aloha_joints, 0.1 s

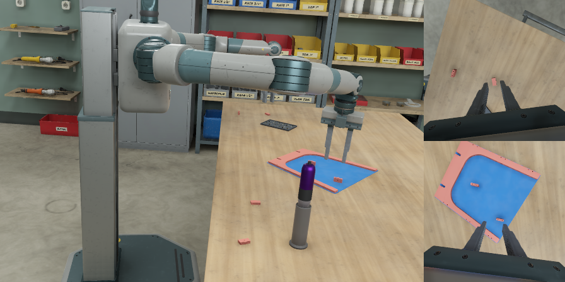R joints 95 40 -104 85 -83 76 -17, 686 -262 93, 1 7 -100, 87 -49 -2, 46. L joints 78 58 -77 66 -97 90 -62, 662 580 76, 0 0 -100, 93 36 0, 34. Torso joints 633. Base. Camera 55 -1655 632, 14 93 -33, 99 -13 6
[1.364, 1.020, -1.348, 1.150, -1.689, 1.569, -1.077, 0.27, 1.658, 0.695, -1.811, 1.485, -1.446, 1.333, -0.291, 0.36, 0.633, 0.000, 0.000, 0.000]

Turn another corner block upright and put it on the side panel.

[1.329, 1.014, -1.352, 1.138, -1.693, 1.528, -1.084, 0.27, 1.697, 0.821, -1.732, 1.623, -1.348, 1.344, -0.404, 0.36, 0.633, 0.000, 0.000, 0.000]
